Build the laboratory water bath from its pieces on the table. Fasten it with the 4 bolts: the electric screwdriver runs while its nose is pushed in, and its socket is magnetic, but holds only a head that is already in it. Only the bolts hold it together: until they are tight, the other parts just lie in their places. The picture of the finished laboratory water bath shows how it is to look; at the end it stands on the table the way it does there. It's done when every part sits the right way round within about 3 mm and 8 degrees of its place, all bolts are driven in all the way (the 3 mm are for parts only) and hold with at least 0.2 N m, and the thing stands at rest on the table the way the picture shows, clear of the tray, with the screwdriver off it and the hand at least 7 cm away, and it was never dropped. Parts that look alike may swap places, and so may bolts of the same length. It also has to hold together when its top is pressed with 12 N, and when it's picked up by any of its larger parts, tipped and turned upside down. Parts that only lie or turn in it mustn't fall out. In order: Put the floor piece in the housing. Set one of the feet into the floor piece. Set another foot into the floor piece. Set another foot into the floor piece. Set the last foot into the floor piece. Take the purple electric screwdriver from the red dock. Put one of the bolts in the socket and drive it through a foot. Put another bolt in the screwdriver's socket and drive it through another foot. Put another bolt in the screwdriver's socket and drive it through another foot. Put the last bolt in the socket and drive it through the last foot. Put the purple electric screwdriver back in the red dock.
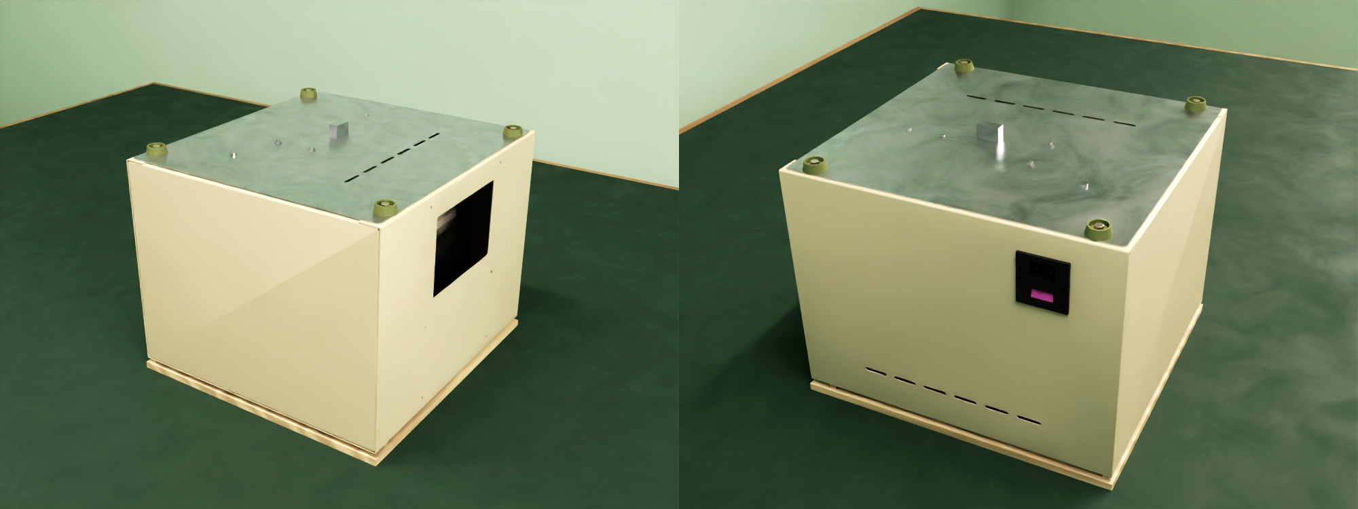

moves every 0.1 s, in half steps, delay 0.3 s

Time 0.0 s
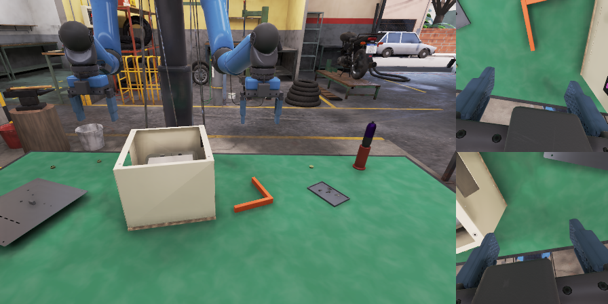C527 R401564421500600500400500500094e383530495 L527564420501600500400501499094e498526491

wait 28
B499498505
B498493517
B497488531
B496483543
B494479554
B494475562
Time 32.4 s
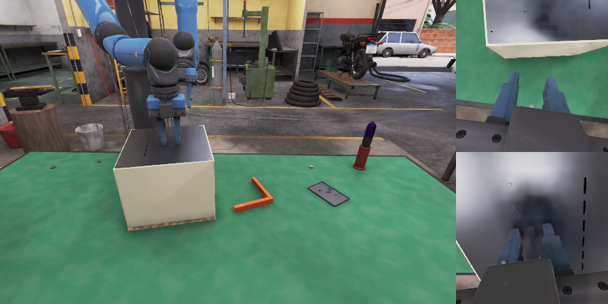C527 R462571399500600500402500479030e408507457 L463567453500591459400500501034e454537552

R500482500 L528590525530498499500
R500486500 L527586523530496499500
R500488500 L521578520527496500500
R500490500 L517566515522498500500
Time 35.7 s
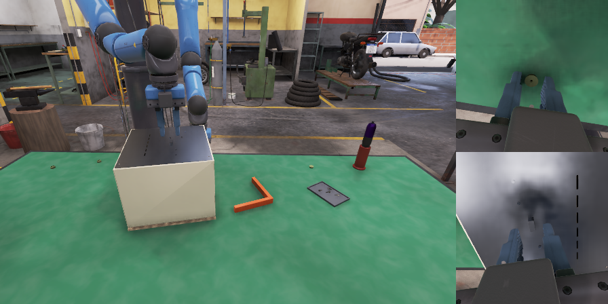C527 R462566399500600500402500479030e408508457 L473622464501600500400501497028e458534537

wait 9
L500500500500500500496
hold
hold
L500498500500500500496
hold
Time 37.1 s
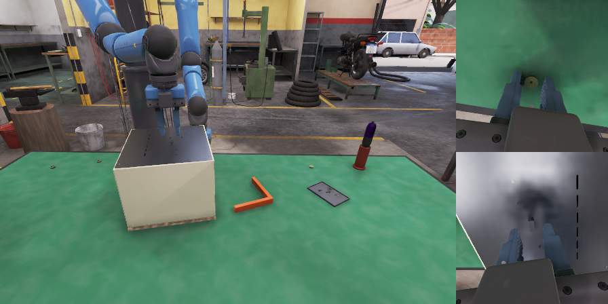C527 R462566399500600500402500479030e408508457 L473623464501600500400501497028e458534536

L500500500500500500496
hold
L499500502500500500496
hold
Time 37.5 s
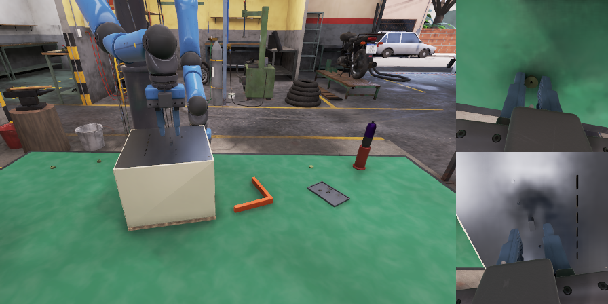C527 R462566399500600500402500479030e408508457 L473622464501600500400501497017e458533536

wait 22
R497498505501500498492 L500496500
R494496517505498496500 L500490500
R485494533511496492500 L498478499499498502500
R475490557519494485500 L494460499497494510500
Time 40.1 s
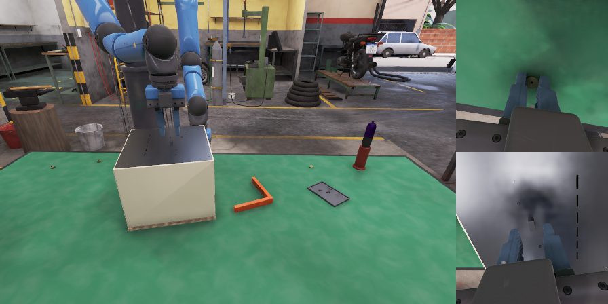C527 R462566399500600500402500479030e407508458 L473622464501600500400500497017e458534537

R469488578525490477500 L487446500496490521500
R464486592531488471500 L479438501496484534500
R462486597533488465500 L477434502493480544500
R463486595534490459500 L473428500490478551500
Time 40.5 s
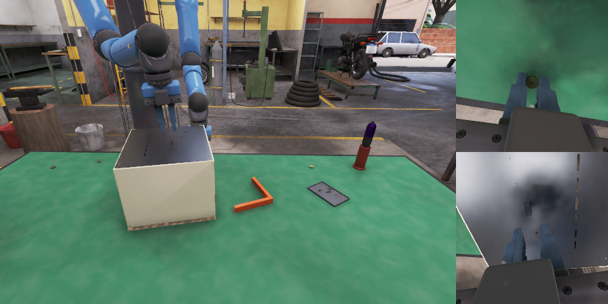C527 R459564409509599511404512476022e399518463 L473616463495600498400495494017e458535540

R467486591534490455500 L472426497488478554500
R471486584533490449500 L473424495487478556500
R473486579533490445500 L472422493484480557500
R478486570530494441500 L471422494483482556500
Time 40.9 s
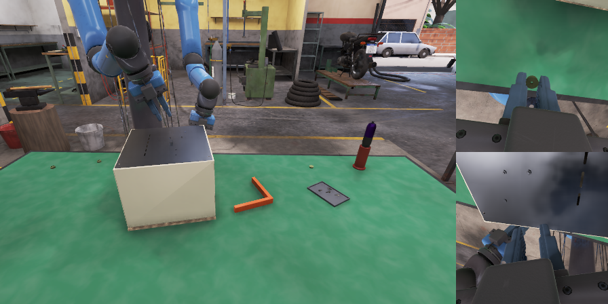C527 R452561427531590532412539474022e387527471 L468603464468594491407466482017e460535543

R483486559526498439500 L472422497481482555500
R488484550523500438500 L473420495479482554500
R494484542519504436500 L476420494477484554500
R499486533516508438500 L479418496475486553500
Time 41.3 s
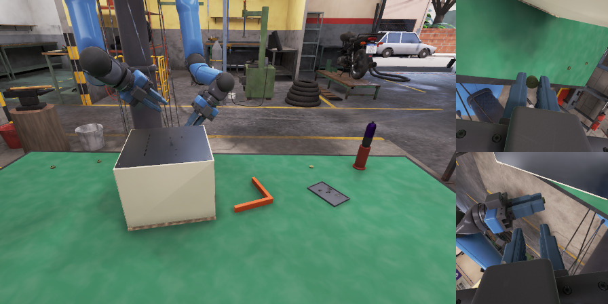C527 R446558445559561552437576482022e374534484 L462586463435571474433430476017e462536548

R504488527513508448500 L481418497475486550500
R513492522508506462500 L484426496475488545500
R517496520506506476500 L487440495478490538500
R515498514504504488500 L492460498485494526500
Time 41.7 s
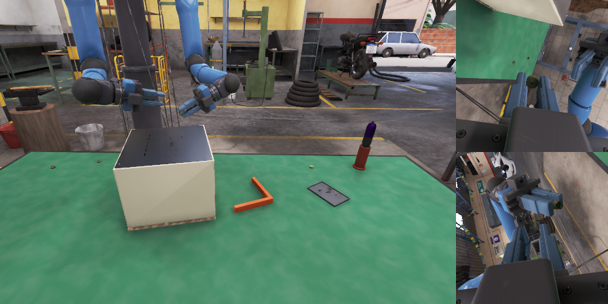C527 R444555454580519556480598496022e366537495 L456568462417535456469406484017e460537553

R512498508 L496478500490496515500
hold
R501500503 L498498499
hold
